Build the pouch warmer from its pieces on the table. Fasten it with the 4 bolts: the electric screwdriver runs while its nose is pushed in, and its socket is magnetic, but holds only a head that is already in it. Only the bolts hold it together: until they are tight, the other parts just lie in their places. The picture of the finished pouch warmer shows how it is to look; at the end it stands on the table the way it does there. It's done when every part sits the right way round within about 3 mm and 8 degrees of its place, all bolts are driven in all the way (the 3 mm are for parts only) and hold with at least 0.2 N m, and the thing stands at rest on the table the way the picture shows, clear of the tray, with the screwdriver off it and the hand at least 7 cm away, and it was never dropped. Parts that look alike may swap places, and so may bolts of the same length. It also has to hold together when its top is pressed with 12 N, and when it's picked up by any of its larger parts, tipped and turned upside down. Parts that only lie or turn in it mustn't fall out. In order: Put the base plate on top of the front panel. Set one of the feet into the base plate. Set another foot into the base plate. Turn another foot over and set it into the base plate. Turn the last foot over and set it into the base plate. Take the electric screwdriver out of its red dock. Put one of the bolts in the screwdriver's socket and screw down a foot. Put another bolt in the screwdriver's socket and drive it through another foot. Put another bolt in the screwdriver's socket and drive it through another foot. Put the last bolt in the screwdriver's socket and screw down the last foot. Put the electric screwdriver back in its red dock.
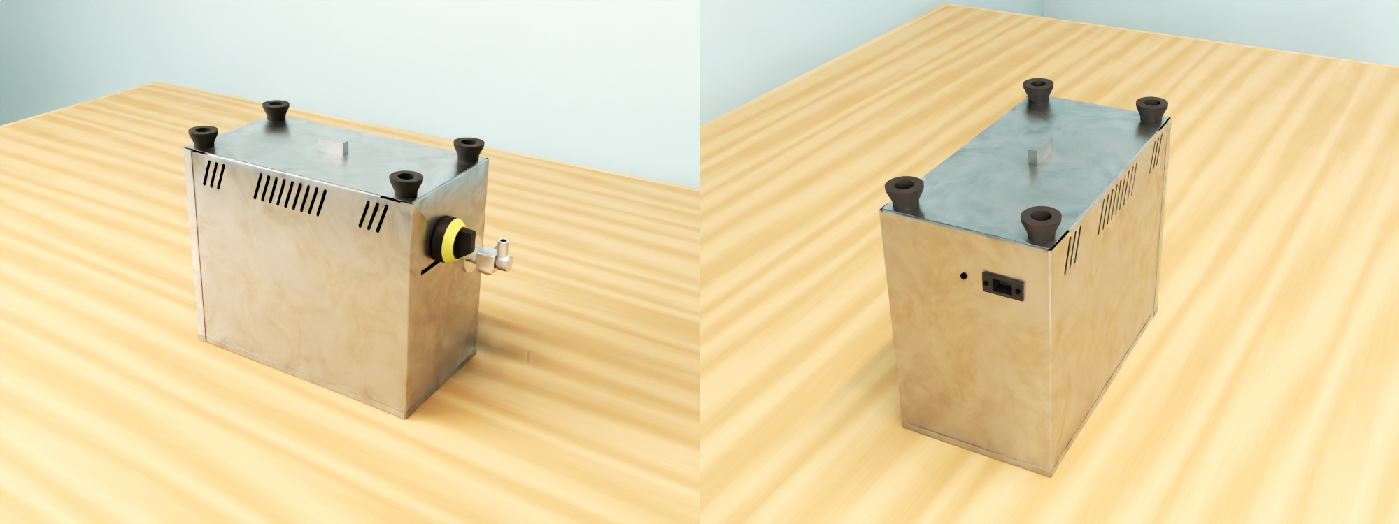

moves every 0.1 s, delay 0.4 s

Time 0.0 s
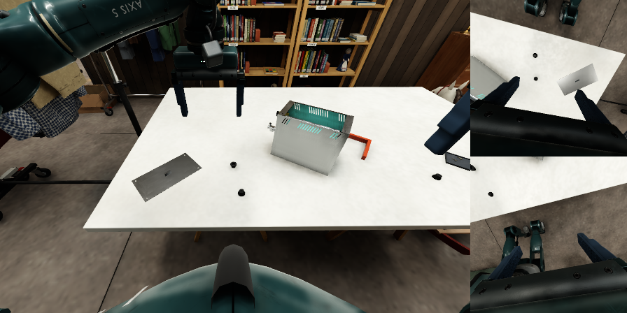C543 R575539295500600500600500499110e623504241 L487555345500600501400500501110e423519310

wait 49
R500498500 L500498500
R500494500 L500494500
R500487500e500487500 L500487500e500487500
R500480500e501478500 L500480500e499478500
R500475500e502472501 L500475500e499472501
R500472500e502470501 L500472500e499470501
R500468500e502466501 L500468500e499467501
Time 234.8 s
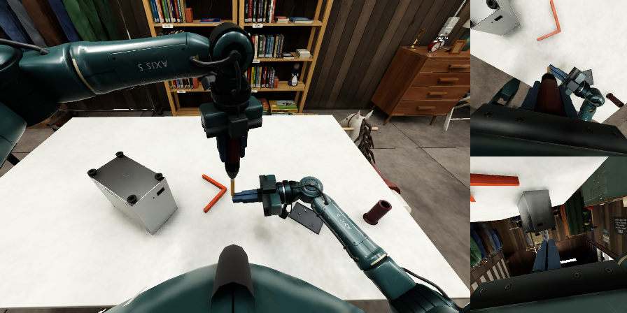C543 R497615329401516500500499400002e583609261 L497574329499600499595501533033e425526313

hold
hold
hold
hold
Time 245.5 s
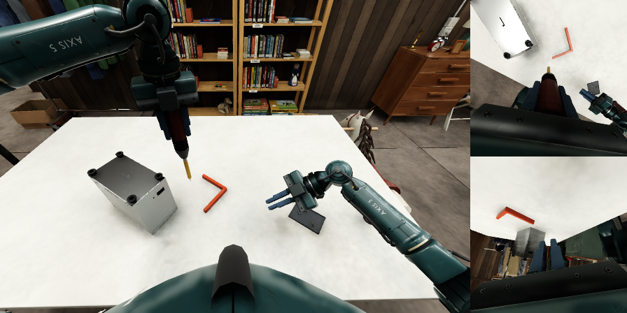C543 R529628330425566493538534414009e602596265 L461564340500600500595500532033e399526302

R540518501511480477500 L480507506
R540518502510479477500 L492505503
R540517502509478477500 L497501501
R539517502508479478500
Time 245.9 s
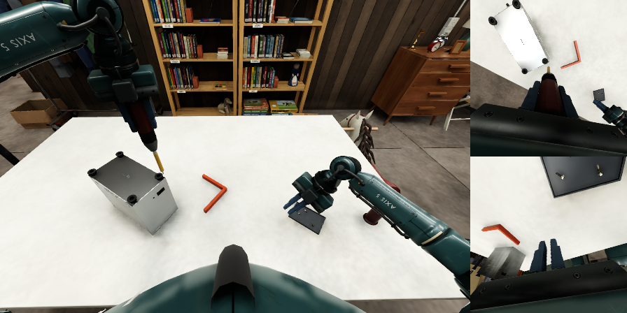C543 R546636330452588493569533436009e608589268 L442564345500600500595500532033e390527295

R535517503507481480500e503497500
R525518502505487486500
R514516501503492492500
R506510500
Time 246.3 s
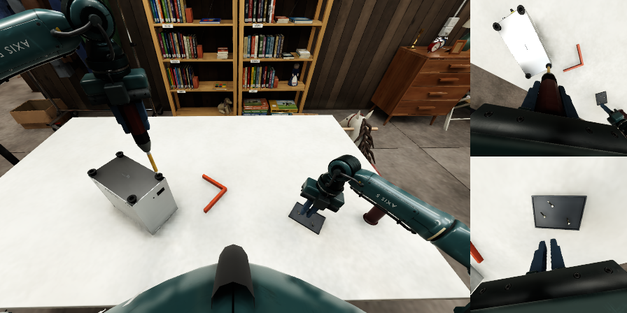C543 R562644331485599496593512464009e610585270 L440566346499600500595501532033e389528294

hold
R500501499500500499500
hold
hold
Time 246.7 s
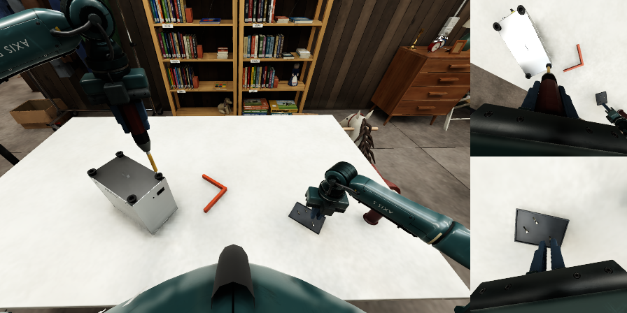C543 R569650332500600500598500478009e610585269 L440566346499600500595501532033e389528294

hold
hold
hold
hold
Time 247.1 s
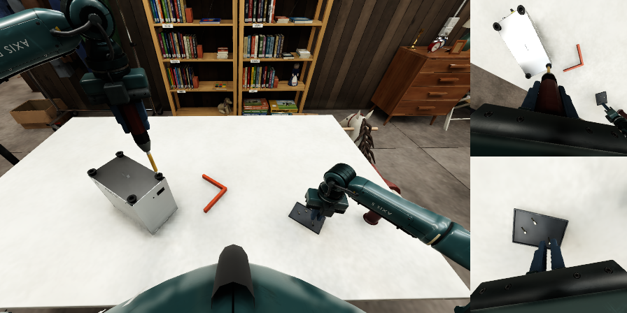C543 R570650331501600499598499478009e610585269 L440566346499600500595501532033e389528294

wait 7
L501499500
L501500501
L500502501
L500504500
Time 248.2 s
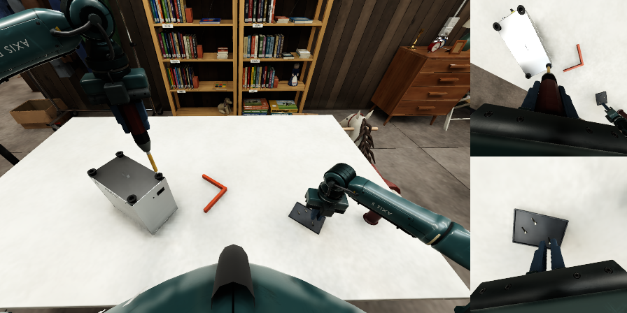C543 R569650331500600500598499478009e610585269 L440566346499600500595501532033e389528294

L500505499
R500499500 L500504500
L500504500
L500504500
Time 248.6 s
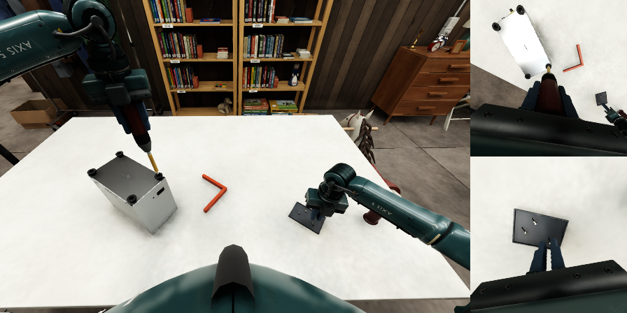C543 R569650331500600499598499478009e610585269 L440567346499600500595501532033e389528294

L500504500
L500503500
L500503499
L500503499
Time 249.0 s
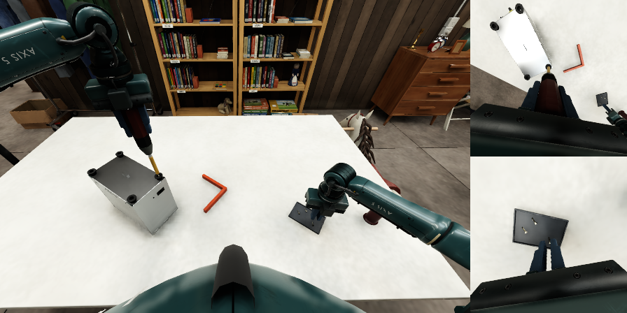C543 R569650331500600499598499478009e610585269 L440569346499600500595501532033e388529294

L500505500
L500505500
L500505500
hold
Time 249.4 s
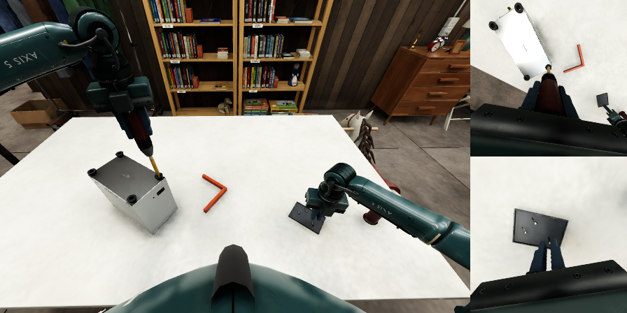C543 R569650332500600500598499478009e610585269 L440570347499600500595501532033e388530294

hold
R500500500
hold
hold
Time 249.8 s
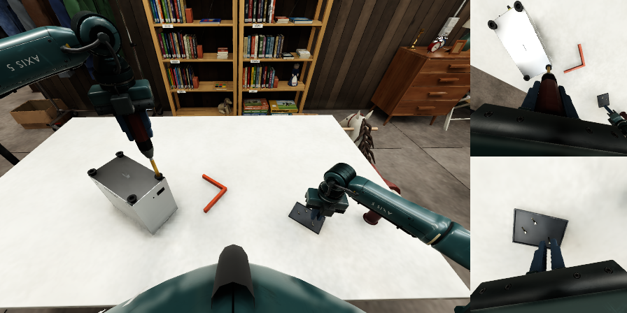C543 R569650331500600499598499478009e610585269 L440572346499600499595501532033e388531294

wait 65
L501500500
L501502500
L500505500
L500505500
hold
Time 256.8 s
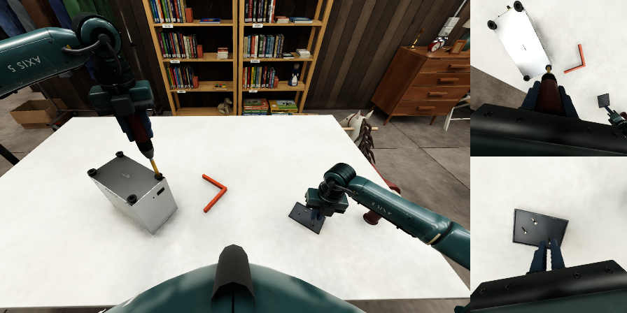C543 R569650331500600500598499478009e610585269 L440572346499600500595501532033e388531294

L500504500
L501504500500500500500
hold
hold
